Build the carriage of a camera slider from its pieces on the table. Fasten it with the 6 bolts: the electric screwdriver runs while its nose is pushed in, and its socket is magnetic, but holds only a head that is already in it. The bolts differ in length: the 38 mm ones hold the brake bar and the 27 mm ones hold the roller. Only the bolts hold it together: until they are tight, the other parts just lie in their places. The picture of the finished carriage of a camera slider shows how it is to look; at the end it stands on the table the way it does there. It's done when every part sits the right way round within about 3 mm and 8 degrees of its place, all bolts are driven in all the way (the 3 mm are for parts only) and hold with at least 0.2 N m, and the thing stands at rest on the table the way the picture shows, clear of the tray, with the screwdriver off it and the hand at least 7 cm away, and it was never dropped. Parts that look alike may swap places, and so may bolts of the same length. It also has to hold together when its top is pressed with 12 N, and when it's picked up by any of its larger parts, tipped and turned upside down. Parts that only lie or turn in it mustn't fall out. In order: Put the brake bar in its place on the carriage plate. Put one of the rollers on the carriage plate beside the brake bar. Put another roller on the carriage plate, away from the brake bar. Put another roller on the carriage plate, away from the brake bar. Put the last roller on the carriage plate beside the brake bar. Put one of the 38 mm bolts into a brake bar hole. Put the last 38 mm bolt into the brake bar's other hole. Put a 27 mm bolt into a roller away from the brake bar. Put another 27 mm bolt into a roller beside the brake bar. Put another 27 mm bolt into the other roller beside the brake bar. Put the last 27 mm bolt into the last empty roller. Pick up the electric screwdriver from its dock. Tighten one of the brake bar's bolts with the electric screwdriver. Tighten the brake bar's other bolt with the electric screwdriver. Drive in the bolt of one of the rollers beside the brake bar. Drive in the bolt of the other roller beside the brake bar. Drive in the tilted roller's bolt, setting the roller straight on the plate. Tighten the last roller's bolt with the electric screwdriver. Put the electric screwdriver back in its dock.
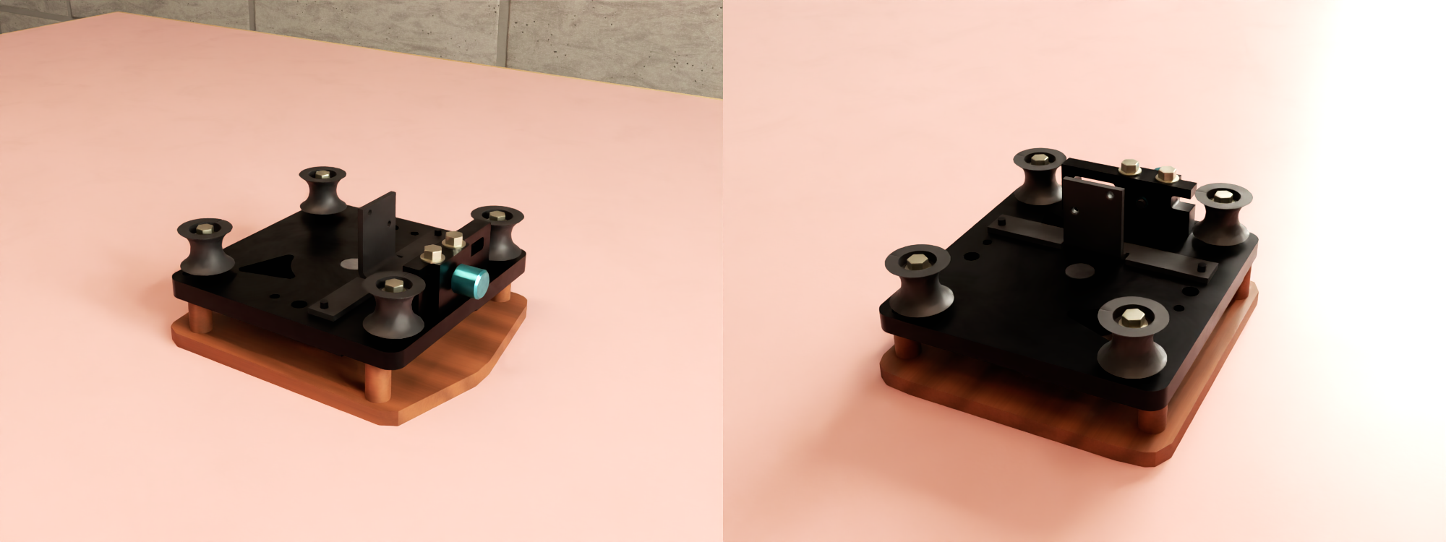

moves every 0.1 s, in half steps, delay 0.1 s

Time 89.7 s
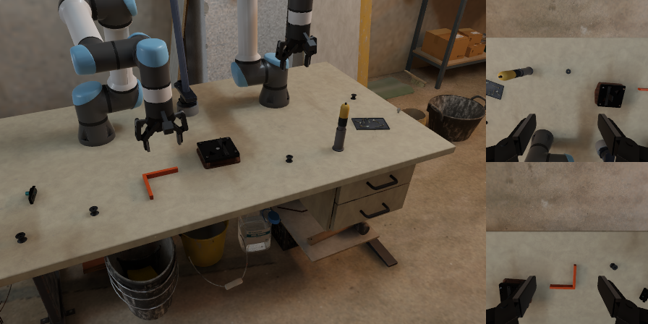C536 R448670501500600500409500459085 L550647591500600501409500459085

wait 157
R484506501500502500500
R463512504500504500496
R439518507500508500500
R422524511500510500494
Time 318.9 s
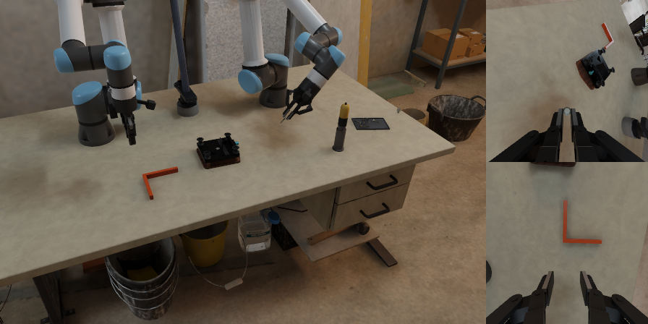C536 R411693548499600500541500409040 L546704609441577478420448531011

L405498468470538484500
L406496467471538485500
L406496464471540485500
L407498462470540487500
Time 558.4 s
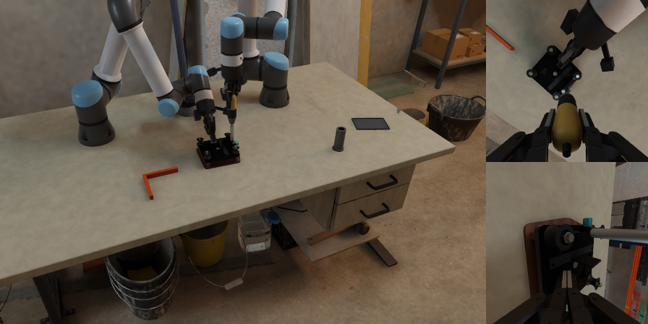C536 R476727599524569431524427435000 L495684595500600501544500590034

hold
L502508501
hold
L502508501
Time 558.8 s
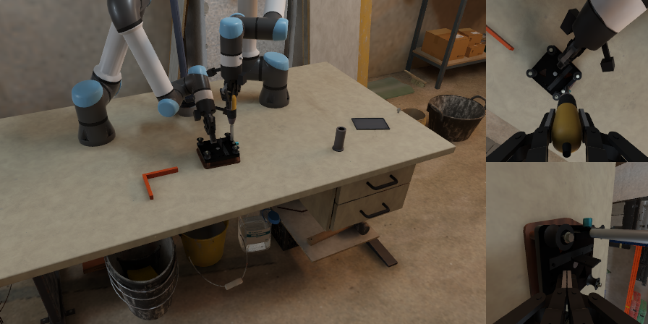C536 R476727599524569431524427435000 L495685595500600501544499590034

hold
L502510501
hold
hold
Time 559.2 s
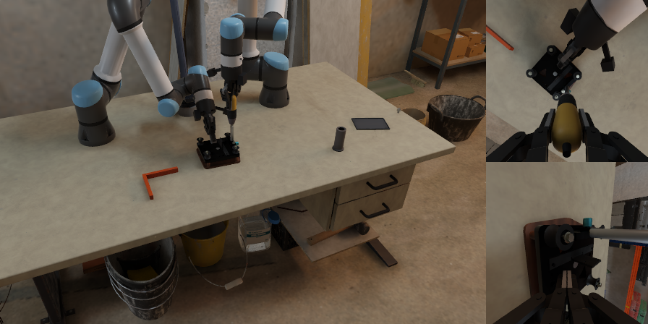C536 R476727599524569431524427435000 L495685595500600501544499590034

hold
hold
hold
hold
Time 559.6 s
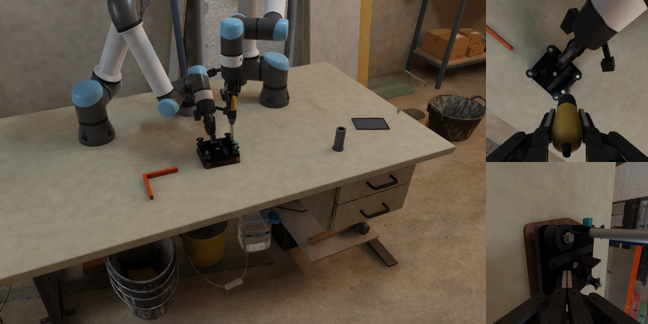C536 R476727599524569431524427435000 L495685595500600501543499590034

hold
hold
hold
R499510502
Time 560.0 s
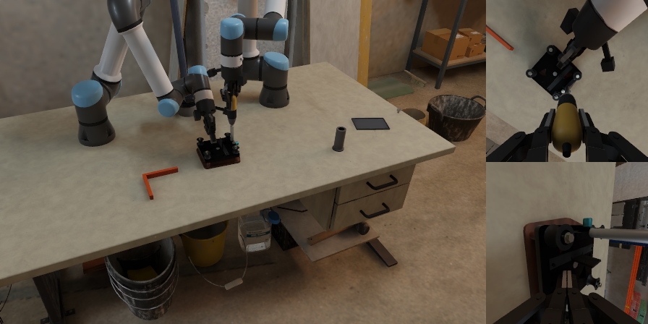C536 R476727599524569431524427435000 L495685595500600501544499590034

hold
hold
hold
R499508502
hold
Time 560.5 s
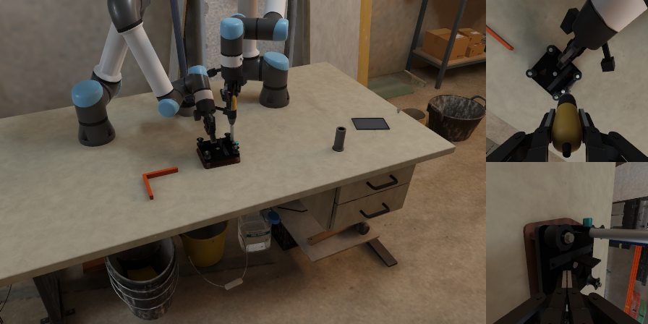C536 R476727599524569431524427436000 L495685595500600501544499590034

hold
hold
hold
hold
hold
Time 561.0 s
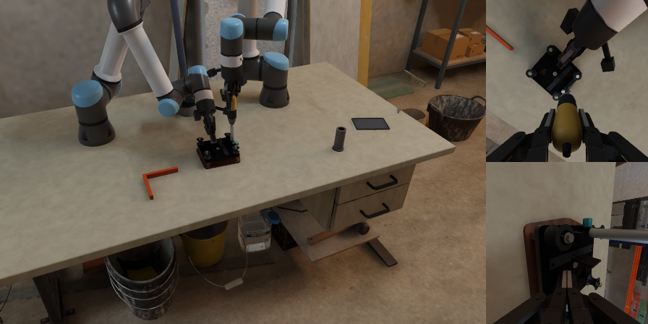C536 R476727599524569431524427435000 L495685595500600501544499590034

hold
hold
hold
hold
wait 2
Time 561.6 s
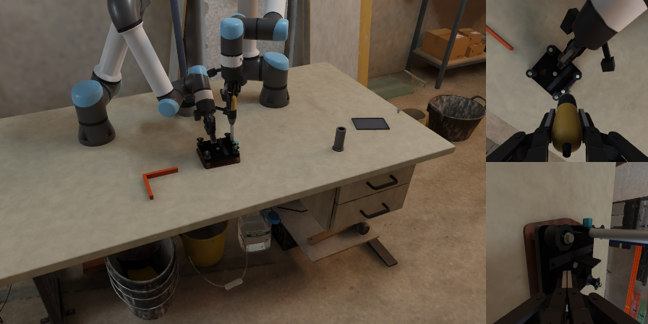C536 R476727599524569431524427435000 L495685595500600501544499590034

hold
hold
hold
hold
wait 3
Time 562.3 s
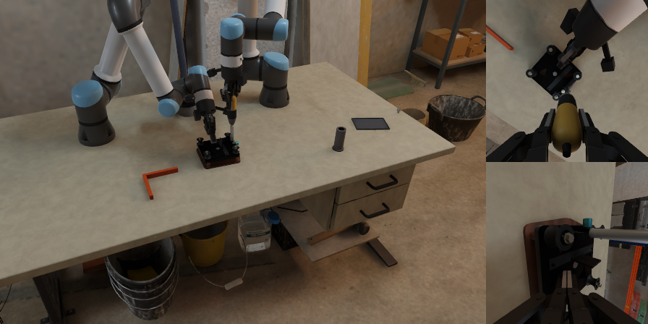C536 R476727599524569431524427435000 L495685595500600501544499590034

R497510501
hold
hold
hold
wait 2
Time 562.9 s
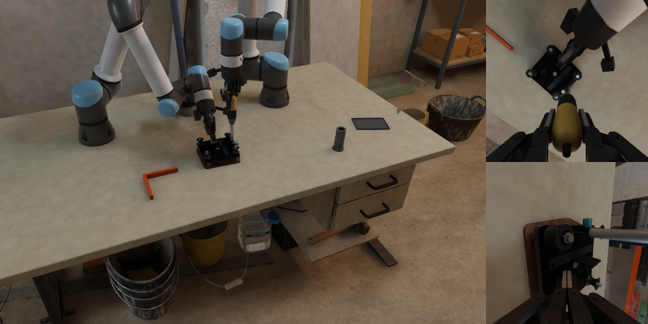C536 R476727599524569431523427435000 L495685595500600501544499590034

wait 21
L499506502
L499492502
L501474503
L495464514
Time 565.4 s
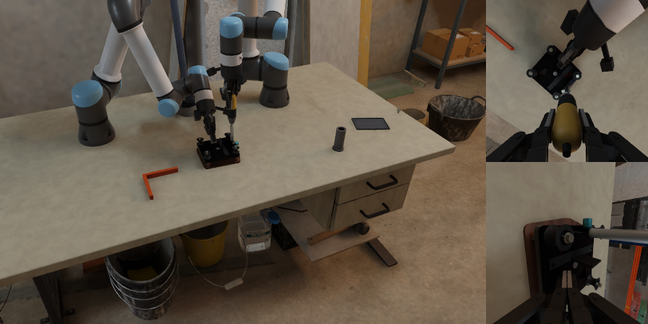C536 R476727599524569431523427435000 L495683595500600501544499590034

L486460527
L477476540
L472496551
L476506544
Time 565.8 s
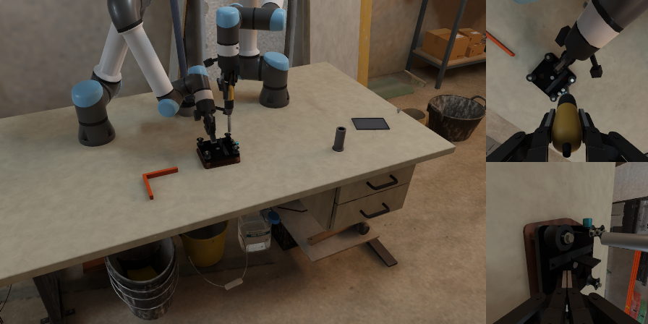C536 R476727599524569432523427435000 L491678602501600501544499590034

L483506532
L491504516
hold
hold
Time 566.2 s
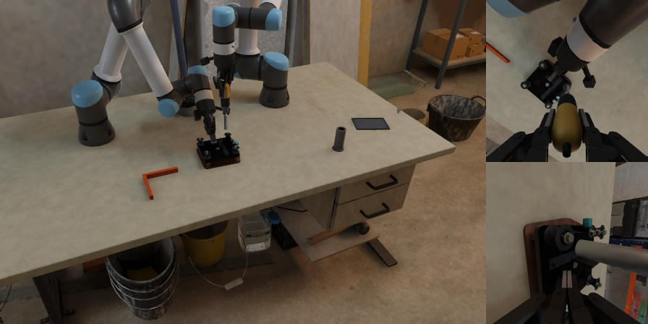C536 R476727599524569432523427435000 L488679608500600501544499590034

hold
L500498500
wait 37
L503500499
L508504496
L509508494
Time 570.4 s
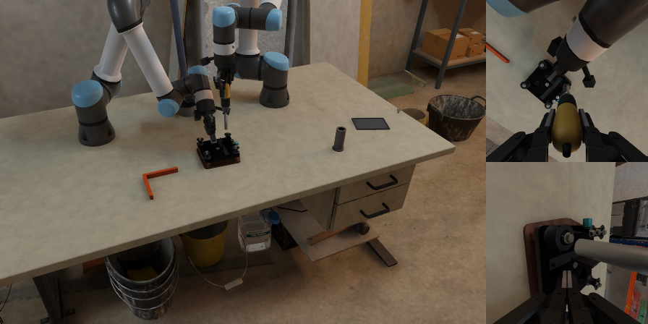C536 R476727599524569432523427435000 L488679608500600501544499590034

L508508496
L507506497
L505504496
L502502497
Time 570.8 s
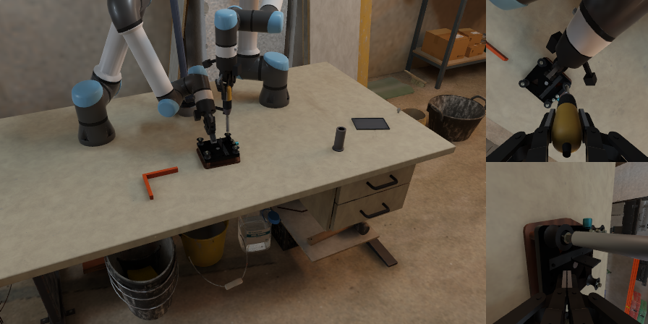C536 R476727599524569432523427435000 L490682607500600501544499590034

hold
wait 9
L500500500
L499502502
L499504502
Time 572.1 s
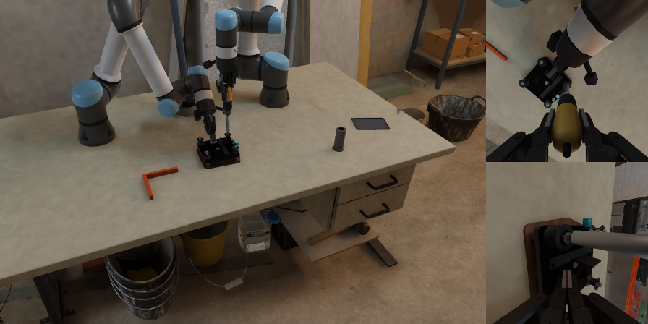C536 R476727599524569431523427435000 L490682607500600501544499590034

L500506500
L500510500
L500512500
L500514500
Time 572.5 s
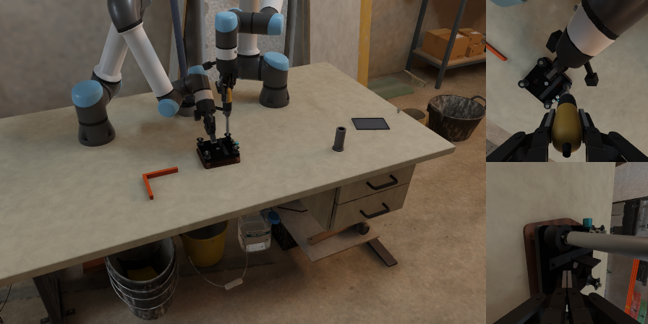C536 R476727599524569431523427435000 L490683607500600501544499590034

hold
hold
L500502500
L501500503
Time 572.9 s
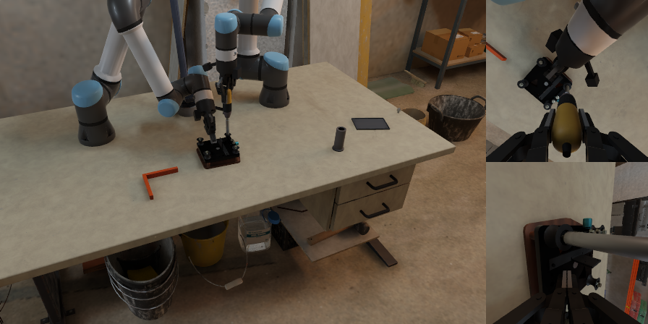C536 R476727599524569432523427435000 L490684606500600501544499590034

L502500501
hold
hold
hold
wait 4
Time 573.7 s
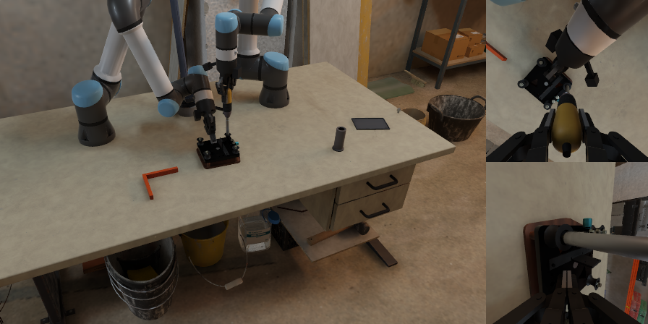C536 R476727599524569432523427435000 L490684607500600500544500590034

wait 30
L500502500
L500504500
L502506501
L502506501
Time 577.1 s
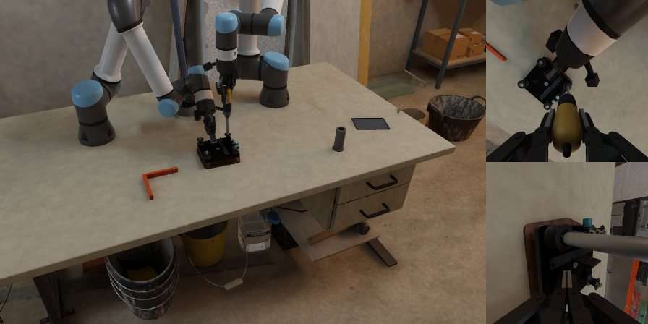C536 R476727599524569432523427435000 L490684607500600500544500590034

L500506500
hold
L501506503
hold
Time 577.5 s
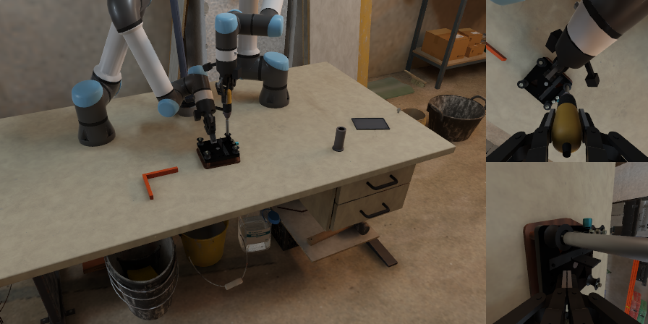C536 R476727599524569431523427435000 L490684607500600500544500590034

hold
L500506500
L500508500
hold
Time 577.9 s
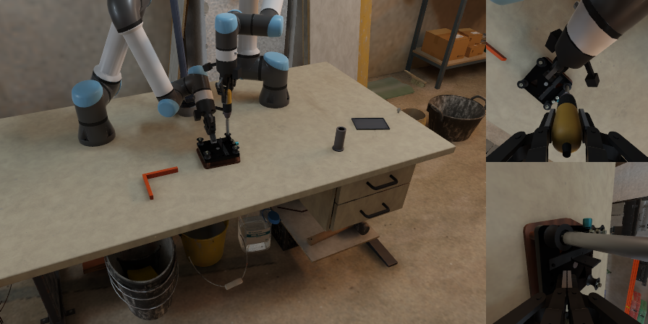C536 R476727599524569432523427435000 L490685607500600500544500590034

hold
hold
L501508503
hold
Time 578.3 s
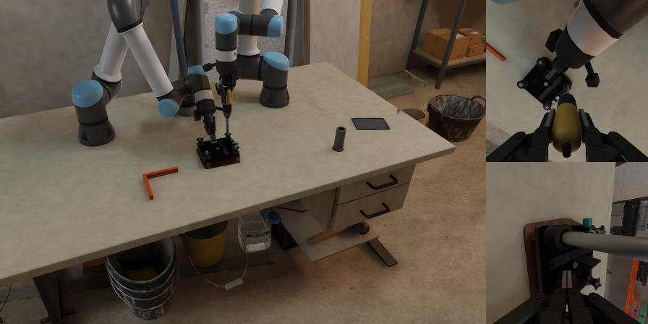C536 R476727599524569431523427435000 L490685607500600500544500590034

hold
hold
hold
L502508501
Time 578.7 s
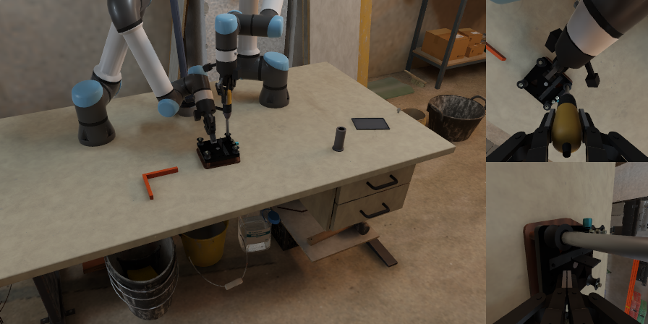C536 R476727599524569432523427435000 L490685607500600500544500590034

hold
hold
hold
L499508502
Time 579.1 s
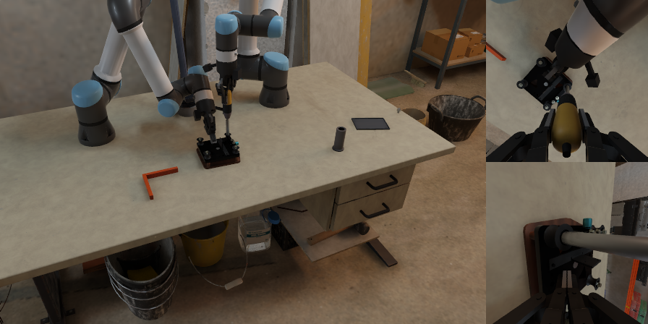C536 R476727599524569431523427435000 L490685607500600500544500590034

hold
hold
L500508500
hold
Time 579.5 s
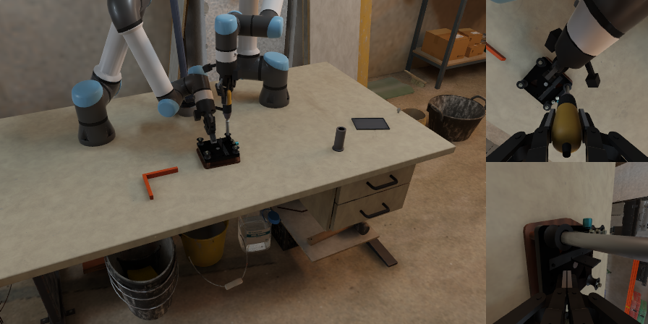C536 R476727599524569432523427435000 L490686607500600500544500590034

L501506503
L501508503
hold
hold
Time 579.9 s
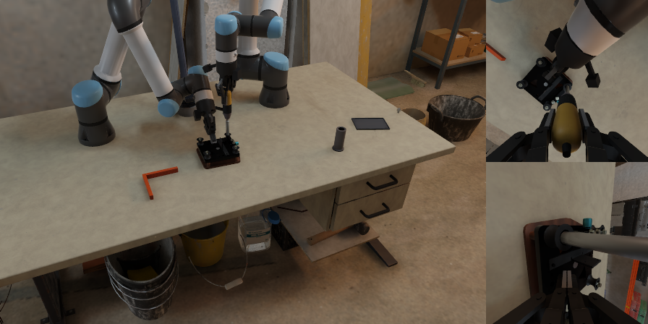C536 R476727599524569432523427435000 L490686607500600500544500590034

hold
L502508501
hold
hold
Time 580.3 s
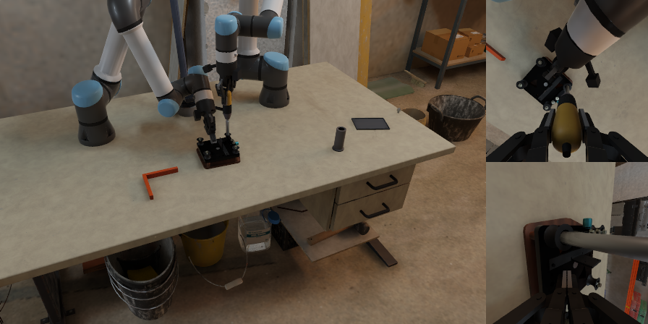C536 R476727599524569432523427435000 L490686607500600500544500590034

hold
hold
L500508500
hold
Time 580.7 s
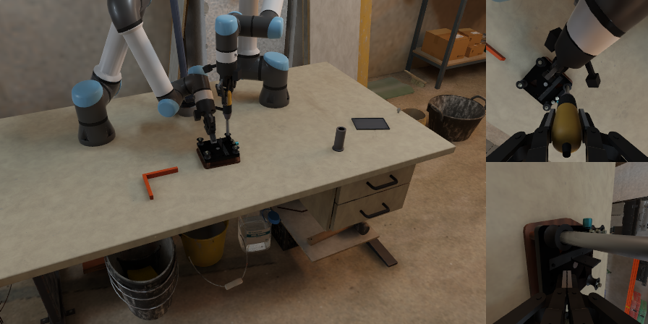C536 R476727599524569432523427435000 L490686607500600500543500590034

hold
hold
hold
hold
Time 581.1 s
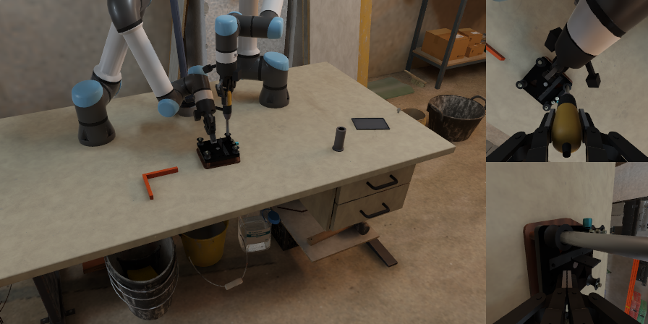C536 R476727599524569432523427435000 L490686607500600500543500590034

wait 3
L501498503
L501480503
L501464498
L504452488
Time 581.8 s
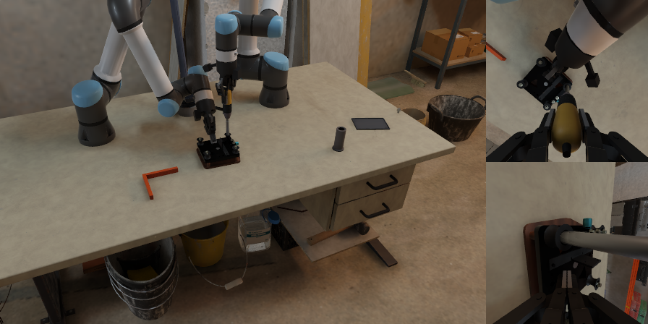C536 R476727599524569432523427435000 L490685607500600500544500590034

L508460464
L514482437
L520498422
R497508501 L521500420
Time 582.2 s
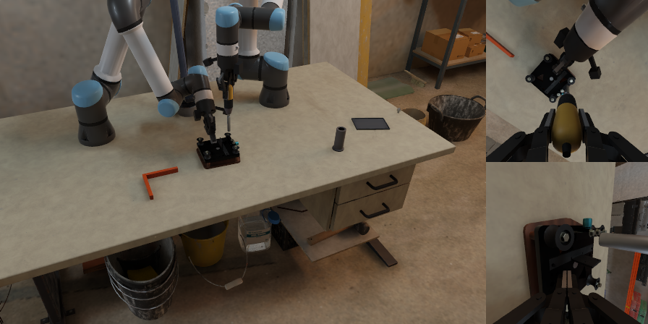C536 R476727599524569432523427435000 L492677599500600501544499590034

L520502433
L514506456
L508506474
hold
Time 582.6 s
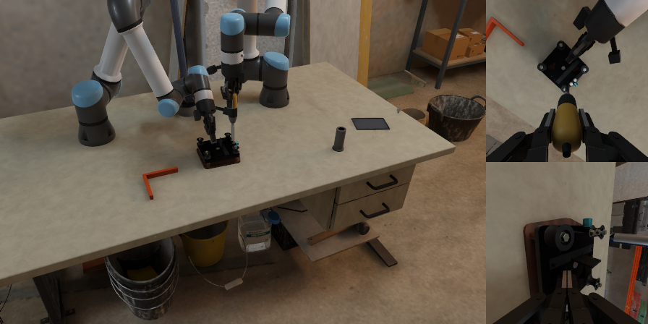C536 R476727599524569432524427435000 L496679585500600501544499590034

hold
L500498500
hold
hold
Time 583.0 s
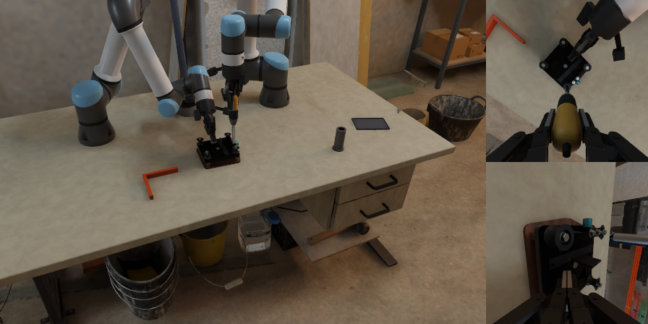C536 R476727599524569432524427435000 L496679584500600501544499590034

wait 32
L506504499
L509508497
L509508494
L508506496
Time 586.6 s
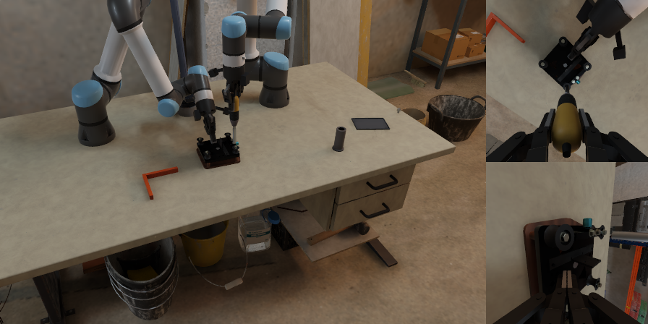C536 R476727599524569432524427435000 L498680583500600501544499590034

L506504499
L503504499
hold
hold
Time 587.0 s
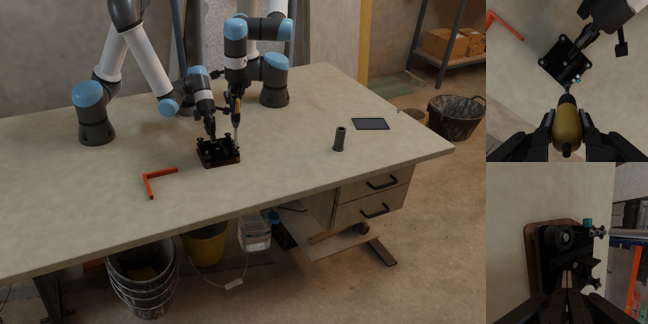C536 R476727599524569432524427435000 L498682583500600501544499590034

hold
hold
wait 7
L501500498
L501502498
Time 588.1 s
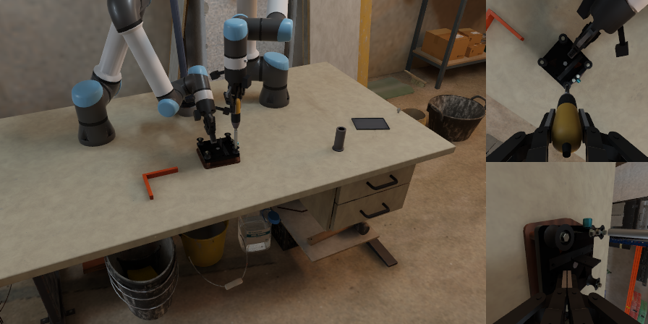C536 R476727599524569432524427435000 L498682583500600501544499590034

L500506500
L499508502
L499512502
L500512500
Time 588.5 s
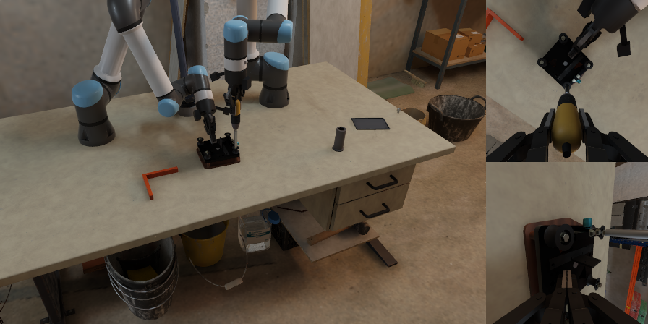C536 R476727599524569432524427435000 L498683583500600500544500590034

L502512501
L502508501
L502504501
R497510501 L500500500
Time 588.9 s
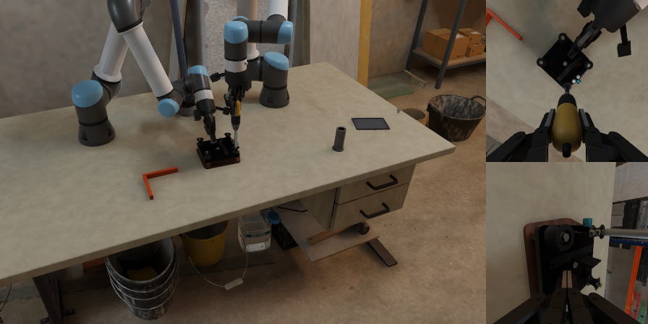C536 R476727599524569432524427435000 L498684583500600501544499590034

hold
hold
R497508501
hold
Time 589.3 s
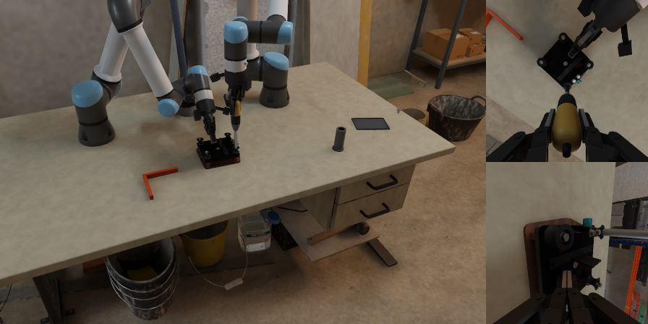C536 R476727599524569432524427435000 L498684583500600500544500590034

hold
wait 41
L500500500
L500502500
L502504501
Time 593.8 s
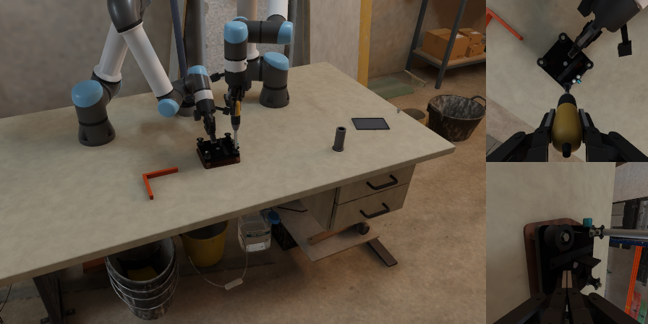C536 R476727599524569432524427435000 L498684583500600500544500590034

L502506501
L502508501
hold
hold
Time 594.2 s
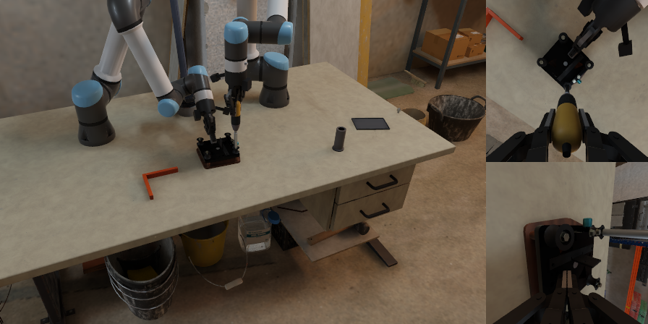C536 R476727599524569432524427435000 L499684583500600500544500590034

L501506503
hold
L502506501
hold
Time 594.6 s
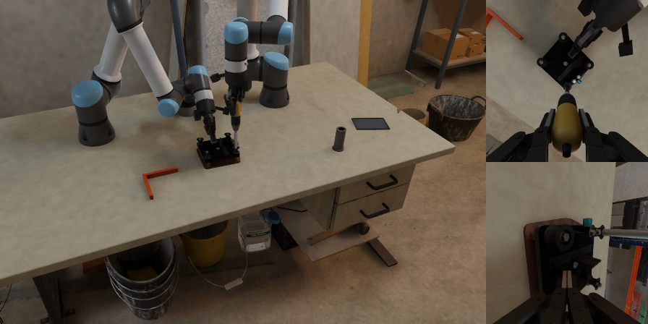C536 R476727599524569432524427435000 L499685583500600500544500590034

L500508500
hold
hold
hold
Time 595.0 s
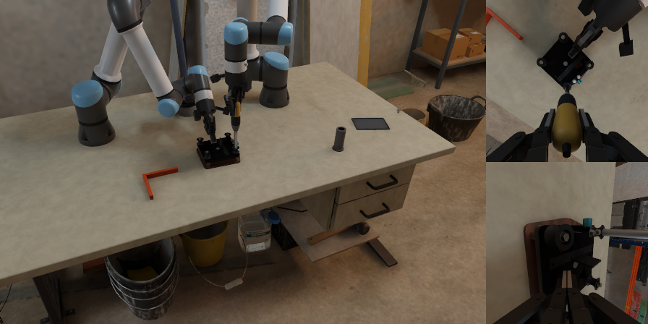C536 R476727599524569432524427435000 L498685583500600500544500590034

R499510502 L502508501
hold
L502508501
R497508501
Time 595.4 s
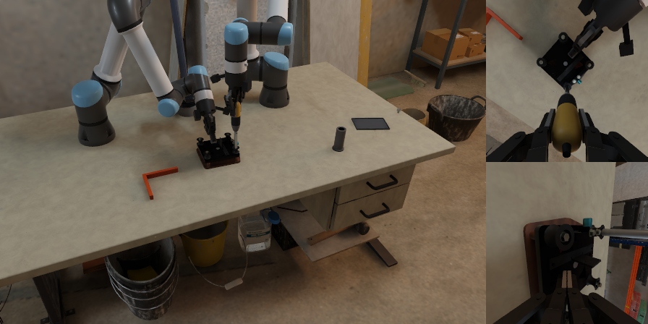C536 R476727599524569431524427435000 L499685583500600501544500590034

L501508503
hold
L499508502
hold
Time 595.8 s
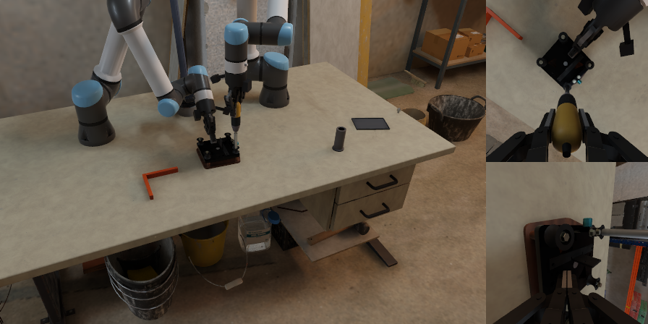C536 R476727599524569432524428435000 L499685583500600500544500590034

hold
hold
L502508501
hold
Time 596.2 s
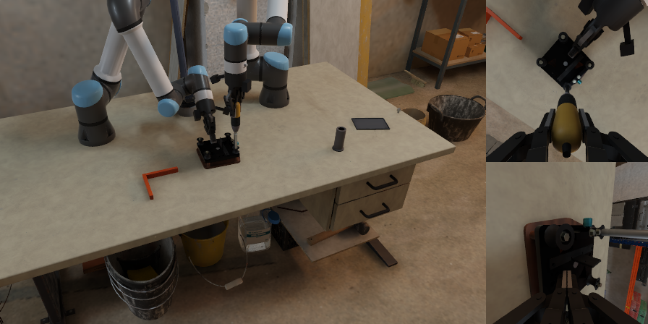C536 R476727599524569432524427435000 L498686583500600500544500590034

hold
L499508502
hold
hold
